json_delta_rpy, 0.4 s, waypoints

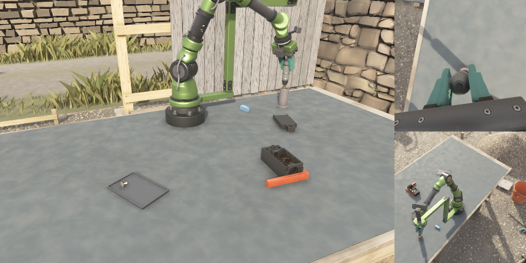R 32 477 188, -15 41 -90, 94 35 0, 30. Camera 1104 -386 493, -84 33 -43, 37 93 -1

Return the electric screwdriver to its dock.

{"arm": {"position": {"x": 0.9, "y": 1.2, "z": -26.5}, "grip": 0.53}}
